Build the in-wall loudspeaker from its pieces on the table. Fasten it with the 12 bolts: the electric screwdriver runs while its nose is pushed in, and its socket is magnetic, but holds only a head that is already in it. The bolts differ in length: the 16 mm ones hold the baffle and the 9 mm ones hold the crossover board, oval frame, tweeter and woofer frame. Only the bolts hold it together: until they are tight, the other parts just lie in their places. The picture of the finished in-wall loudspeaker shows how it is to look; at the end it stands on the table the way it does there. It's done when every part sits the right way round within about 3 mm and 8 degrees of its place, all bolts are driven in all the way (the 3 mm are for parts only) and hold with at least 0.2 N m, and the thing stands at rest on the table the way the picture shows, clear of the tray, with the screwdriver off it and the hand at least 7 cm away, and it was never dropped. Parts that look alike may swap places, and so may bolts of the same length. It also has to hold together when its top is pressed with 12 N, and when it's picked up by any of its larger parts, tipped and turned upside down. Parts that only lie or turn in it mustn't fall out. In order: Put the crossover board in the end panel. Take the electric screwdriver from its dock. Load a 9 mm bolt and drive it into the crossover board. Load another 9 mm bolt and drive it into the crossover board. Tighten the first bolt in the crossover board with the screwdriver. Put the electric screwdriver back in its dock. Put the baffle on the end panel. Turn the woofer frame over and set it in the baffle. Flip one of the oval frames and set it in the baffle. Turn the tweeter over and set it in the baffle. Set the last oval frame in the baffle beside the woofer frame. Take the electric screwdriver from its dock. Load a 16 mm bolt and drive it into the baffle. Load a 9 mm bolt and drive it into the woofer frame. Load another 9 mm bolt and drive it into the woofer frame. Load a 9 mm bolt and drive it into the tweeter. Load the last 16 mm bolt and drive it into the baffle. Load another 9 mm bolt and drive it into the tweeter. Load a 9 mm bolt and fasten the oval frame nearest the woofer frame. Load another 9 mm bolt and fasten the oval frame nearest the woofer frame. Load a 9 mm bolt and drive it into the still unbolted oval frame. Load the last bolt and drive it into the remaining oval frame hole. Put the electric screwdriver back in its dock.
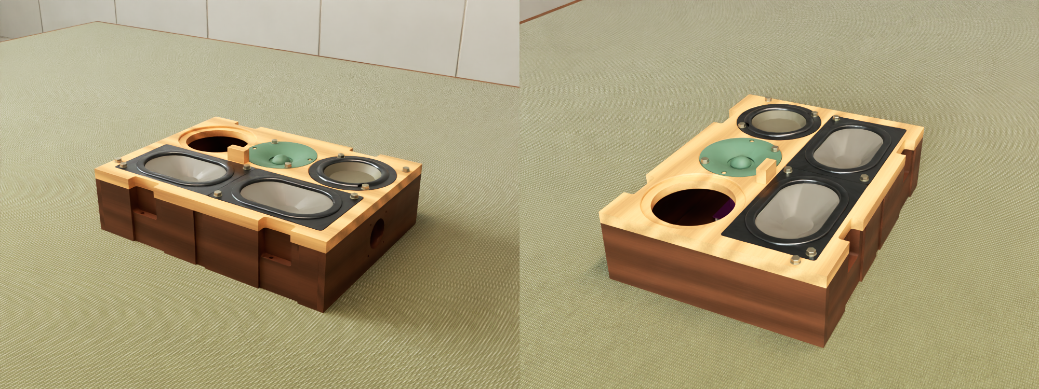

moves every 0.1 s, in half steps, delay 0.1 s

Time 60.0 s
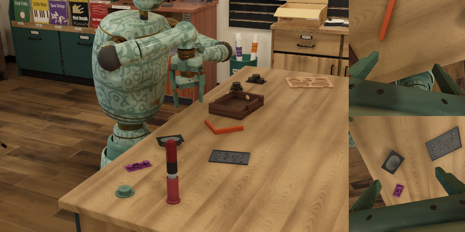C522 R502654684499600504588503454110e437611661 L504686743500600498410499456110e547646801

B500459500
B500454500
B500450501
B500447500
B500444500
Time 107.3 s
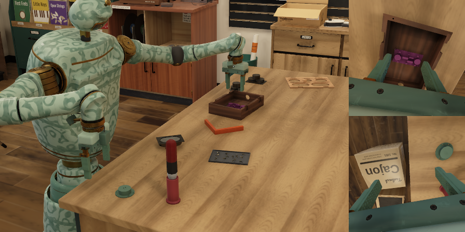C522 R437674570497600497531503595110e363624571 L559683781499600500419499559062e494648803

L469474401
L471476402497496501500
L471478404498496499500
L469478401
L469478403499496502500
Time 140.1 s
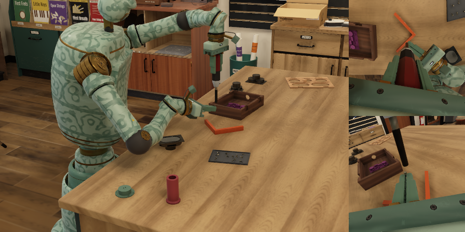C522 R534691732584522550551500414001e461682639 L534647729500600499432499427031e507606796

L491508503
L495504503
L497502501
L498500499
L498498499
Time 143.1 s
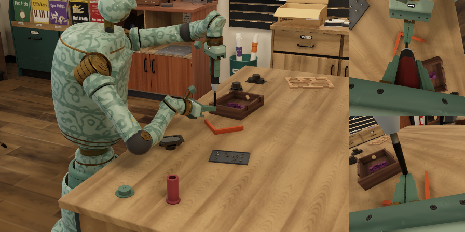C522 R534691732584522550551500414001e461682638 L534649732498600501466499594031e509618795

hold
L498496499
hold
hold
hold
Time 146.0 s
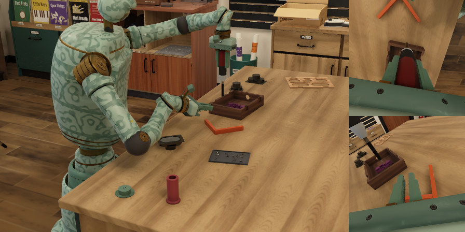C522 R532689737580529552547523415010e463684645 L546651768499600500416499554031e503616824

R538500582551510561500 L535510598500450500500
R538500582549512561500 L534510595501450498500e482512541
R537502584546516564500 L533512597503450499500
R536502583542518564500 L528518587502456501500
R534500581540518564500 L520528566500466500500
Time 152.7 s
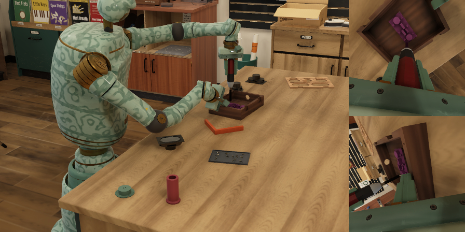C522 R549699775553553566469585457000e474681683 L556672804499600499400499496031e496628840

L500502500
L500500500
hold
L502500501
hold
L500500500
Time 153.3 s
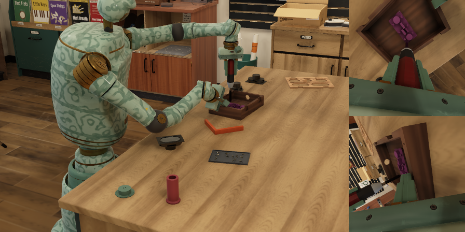C522 R549699775553553566469585457000e474681683 L556673804499600499400499496031e496628840

L499500502
L499502502
L501502503
L502502501
hold
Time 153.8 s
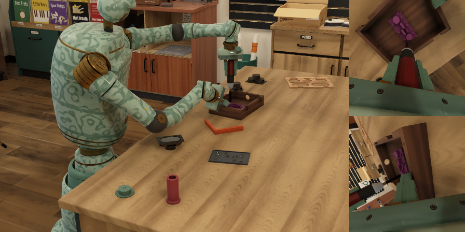C522 R549699775553553566469585457000e474681683 L556673804499600499400499496031e496629840

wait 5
L502498501
L502492501
hold
hold
hold
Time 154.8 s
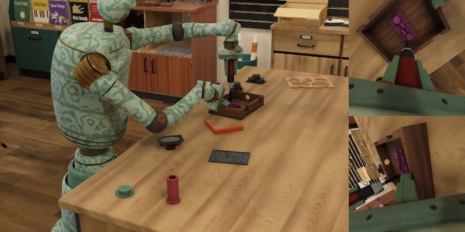C522 R549699775553553566469585457000e474681683 L556672803499600499400499496031e496628839

L502500501
hold
L502502501
hold
hold
L499500502
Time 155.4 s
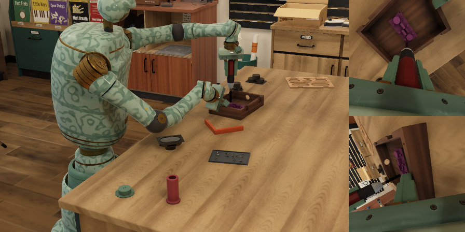C522 R549699775553553566469585457000e474681683 L556673803499600499400499496031e496629839

L499502502
hold
L502500501
hold
hold
hold
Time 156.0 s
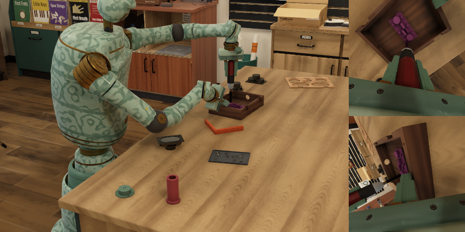C522 R549699775553553566469585457000e474681683 L556674803499600499400499496031e496629839

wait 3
L499500502
hold
L500502500
hold
hold
L499500502
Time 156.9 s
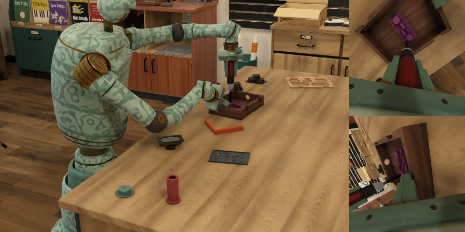C522 R549699775553553566469585457000e474681683 L556674803499600499400499496031e496629840

hold
hold
L502498501
hold
hold
L500500500
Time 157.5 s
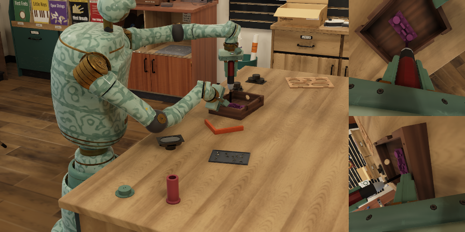C522 R549699775553553566469585457000e474681683 L556674804499600499400499496031e496629839

hold
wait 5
L499500502
hold
L501502503
L502502501
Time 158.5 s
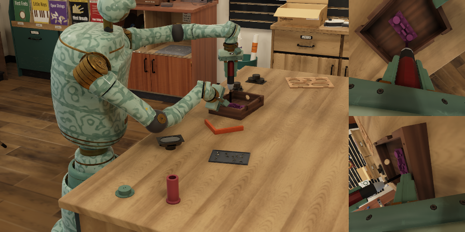C522 R549699775553553566469585457000e474681683 L556674804500600499400500496031e496630840

hold
hold
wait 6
L500504500
L500506500
L502508501
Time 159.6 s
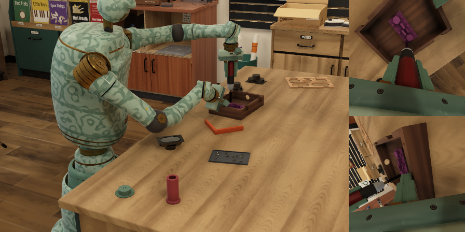C522 R549699775553553566469585457000e474681683 L556675803500600499400500496031e496630840

hold
hold
L499506502
hold
L502506501
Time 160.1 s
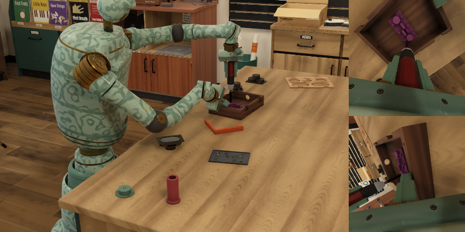C522 R549699775553552566469585457000e474681683 L556675803500600499400500496031e496630840

L502506501
hold
hold
hold
L500506500
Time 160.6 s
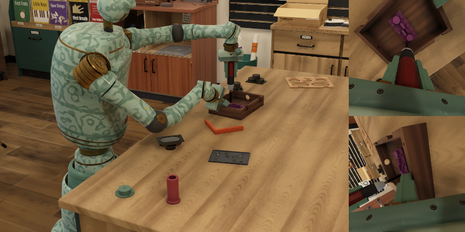C522 R549699775553552566469585457000e474681683 L556675803500600499400500496031e496630839

hold
hold
hold
hold
hold
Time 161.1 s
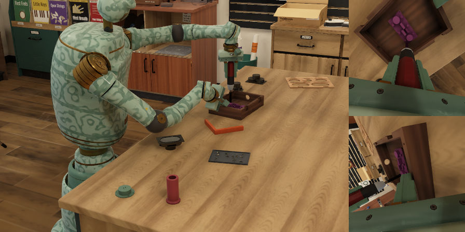C522 R549699775553553566469585457000e474681683 L556675803500600499400500496031e496630840

hold
hold
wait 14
L499502502
L499498502
L499496502
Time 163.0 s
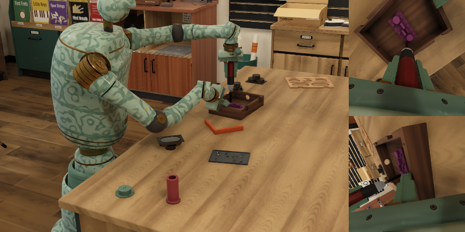C522 R549699775553553566469585457000e474681683 L556675803500600499400500496031e496630840

L502492501
L500488500
L500484500
R500516500 L500476500
R498512499 L502460501
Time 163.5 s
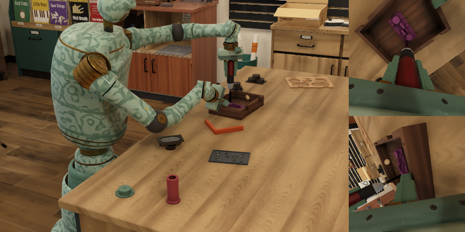C522 R549699775553553566469585457000e474681683 L556673804499600499400499496031e496628840

R496506499 L501444498
R496500499 L499434497
R497482497 L492434479500494500500
R498462493499502504514 L482444452500484500500
R502454467504514518508 L476456425502476501500
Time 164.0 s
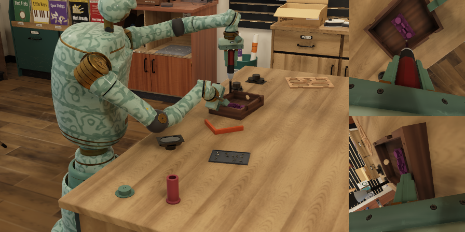C522 R549697774553554566468584456000e475680682 L555658801499600499400499493031e497619837

R507460435511532542505 L473470409502472501500
R509472410513548557500 L470476400500472500500
R509482402512554561500 L468480401498470499500
R510490400512558559500 L469480403498470499500
R509498398511560556500 L469480403500470500500
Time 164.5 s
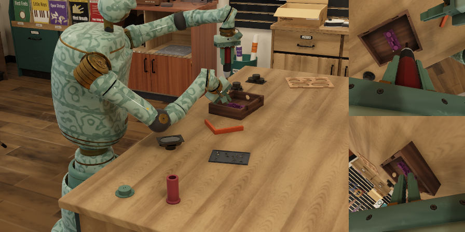C522 R552689757549568555429568480006e477678678 L549652778500600499405500469031e501612829

R509504396510560554500 L469480403500470500500
R509504396508564553500e511486480 L466480400499470502500
R509504396506566551500 L467478403500472500500
R509504396503568547500 L469478403500470500500
R510504394500570544500 L470478406498470499500
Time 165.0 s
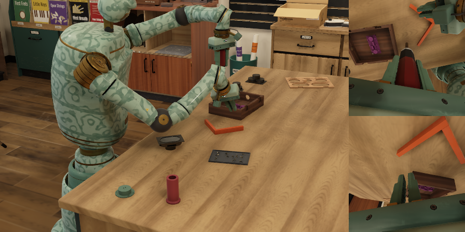C522 R556690729537585537409525534007e479675671 L541647751500600500417499444031e504603812

R508504393499572542500 L470480406498472499500
R507502395498574537500 L475490429500478500500
R510500394496576532500 L485504457500486500500
R509502396492576529500 L492510480498494499500
R509504398492576529500 L496508494
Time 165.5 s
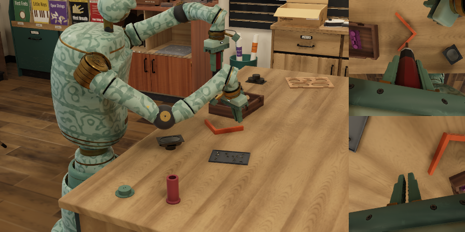C522 R560692695520597515453496588007e484667662 L534645729500600499432499427031e504597795

R508512399491576527500e513470487
R508520399487578521500 L498498499
R504532417486566516500
R503546440490546511500
R500550468494526504500
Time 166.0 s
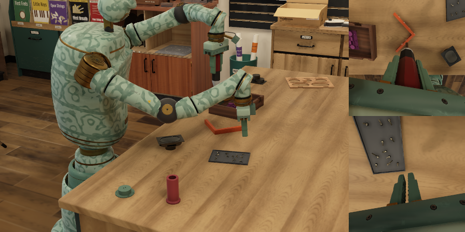C522 R561697671504600499514500599007e487661659 L534646729500600499432499427031e504598795

R499546489
R498534499
R499518502
R499506502
R499500502500500500500
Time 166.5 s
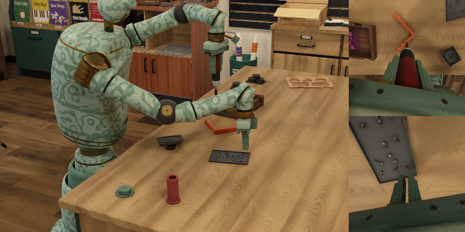C522 R561707666501600496525503597007e486662659 L534646729500600499432499427031e504598795

hold
hold
hold
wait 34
R496500501500504500503
R491506503501516503503
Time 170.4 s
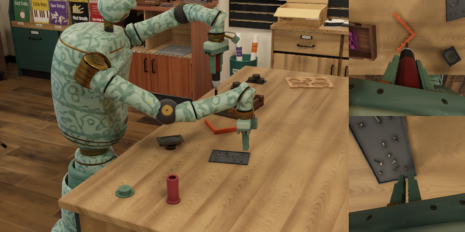C522 R561708666501600496526503597008e486662659 L534646729500600499432499427031e504598795

R485512506503526505490
R484512510502530507500
R487512508503528505500
R491512503501516503500
R496512501
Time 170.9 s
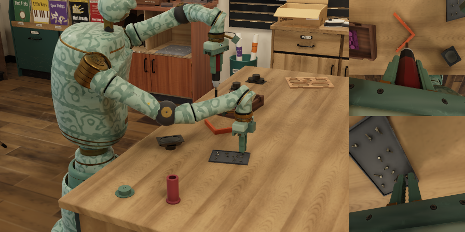C522 R558712667496600498547503588000e485664660 L534646729500600499432499427031e504598795

R497508501
R497506503
R492504504
R490502505
R488502504
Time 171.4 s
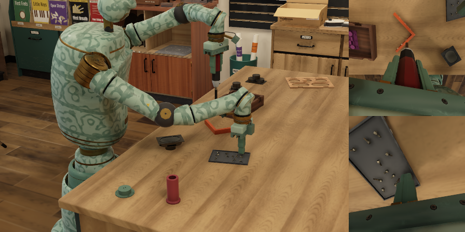C522 R557713668496600498547503588000e484666660 L534646729500600499432499427031e504598795

R488500504
R493494502
R499486497500500500514
R508480494499500497507
R513480492497500495508
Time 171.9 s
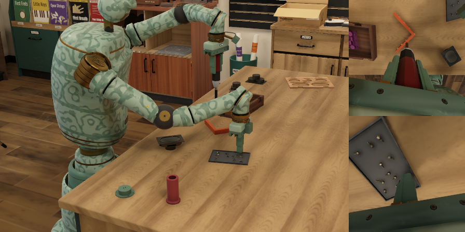C522 R556711668497600498547503588000e483667660 L534646729500600499432499427031e504598795

R516480490496500494500
R515484492496500494500
R508490496
hold
hold
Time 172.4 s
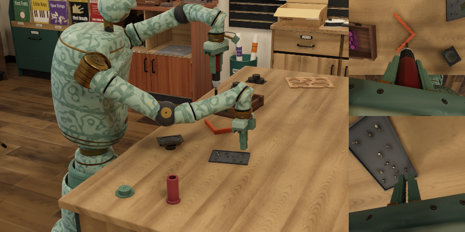C522 R559708666500600496547504588006e485664660 L534646729500600499432499427031e504598795

hold
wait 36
R500508500500494500500
R502520501500490500500
R502524501500492500500
R500518500
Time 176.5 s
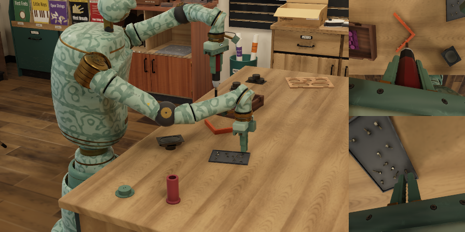C522 R560711667500600496543504590006e485664660 L534646729500600499432499427031e504598795

R498512499
R498508499501500498500
R500508500
R500508500
R499506502
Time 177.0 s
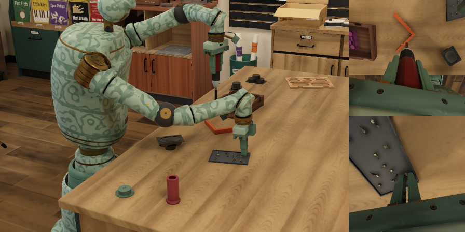C522 R560714667501600496542503591006e484665660 L534646729500600499432499427031e504598795

hold
R498500499500500500504
R498500499500500500504
R497500501500500500490
hold
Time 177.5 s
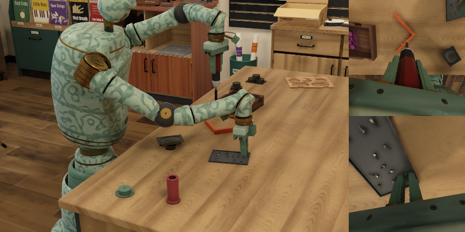C522 R560714666501600496542503591001e484665660 L534646729500600499432499427031e504598795

hold
hold
hold
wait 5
R500494500
R500474500
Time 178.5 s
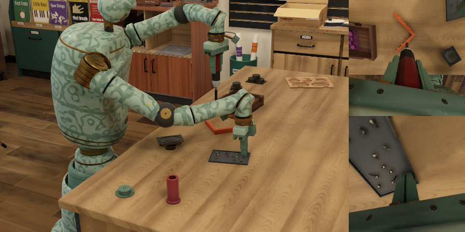C522 R560714667501600496542503591001e484665660 L534646729500600499432499427031e504598795

R499454502501498498500
R496446507501492498500
R491454514501480496500
R490468524502454488500
R487484532502434482500
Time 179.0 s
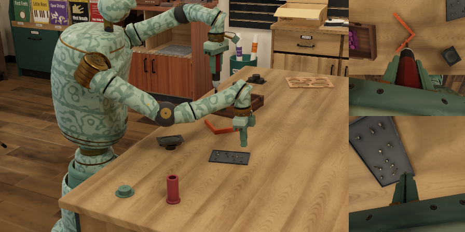C522 R559703669505600497532501595001e483667658 L534646729500600499432499427031e504598795

R485490539501424477500
R484492541499422477500
R484494543496424475500
R484494541492426472500
R484494543489426471500
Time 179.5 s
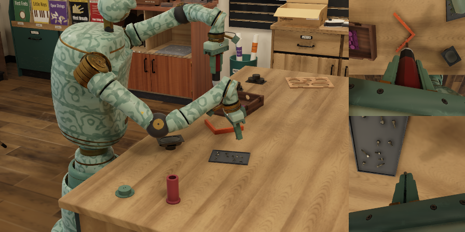C522 R557701681526596506463505593001e475676653 L534646729500600499432499427031e504598795

R484492543487426468500
R484492541483428467500
R485490539482432467500
R484490541480432466500
R482492542477432463500
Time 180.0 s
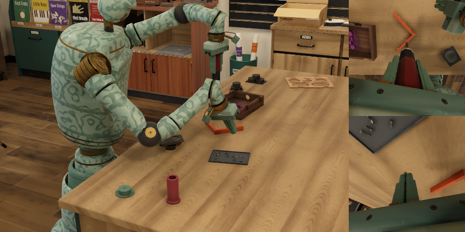C522 R553698693545588515422531554001e469680649 L534646729500600499432499427031e504598795

R482492541473436460500
R484490541470438458500
R484488543468438458500
R482490542468440458500
R483490539464444455500
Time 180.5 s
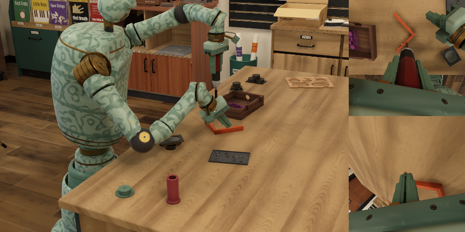C522 R548696706563573527426567492001e463683644 L534646729500600499432499427031e504598795

R482488541461448451500
R482488541461450453500
R482488542459450453500
R482488541458454450500
R482488541454458447500
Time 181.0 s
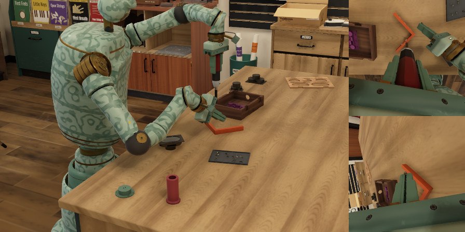C522 R541694718576553538482574435001e459683638 L534646729500600499432499427031e504598795

R483490539454462449500
R480488540452464448500
R480488540450468448500
R481488538451472446500
R484488537452474448500
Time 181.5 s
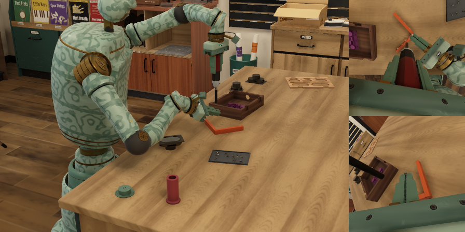C522 R537692727582535545532538413001e460682638 L534646729500600499432499427031e504598795

R486490529458478455500
R490494518477486475500
R495496509
hold
hold
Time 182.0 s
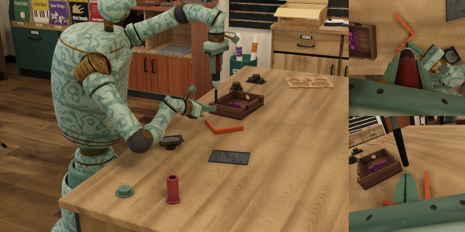C522 R534691733584523550552500414001e462680638 L534646729500600499432499427031e504598795

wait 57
R498500499
hold
R498500499
hold
hold
hold
hold
hold
hold
hold
hold
hold
hold
hold
hold
hold
hold
hold
hold
hold
hold
L495502503
L492512506
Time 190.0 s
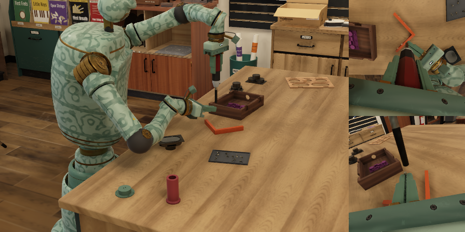C522 R534691732584523550551500414001e462680638 L534646729500600499432499427031e504598795

L494516506
R498498499 L496510505
L497504501
L497500501
L498500499
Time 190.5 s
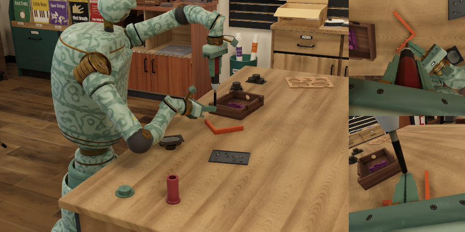C522 R534691732584523550551500414001e462680638 L533649730500600499432499427031e505599796

hold
L498500499500506500500
L498500499500516500500
R497496501501500498500 L500500500500530500500
L500500500500546500500
